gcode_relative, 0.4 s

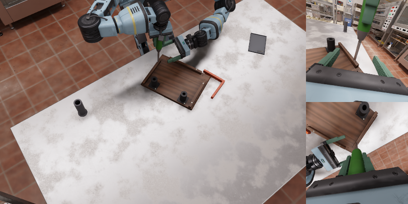R 365 -225 948, -3 1 -100, -33 -94 1, 33. L 378 -186 855, -24 -96 -17, -97 24 0, 100. Base. Camera 1085 -767 1961, -39 28 -88, 57 82 1

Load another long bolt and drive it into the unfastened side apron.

T1 G91 G1 X0.0 Y0.0 Z0.0 A0.0 B0.0 C0.0 S0.0
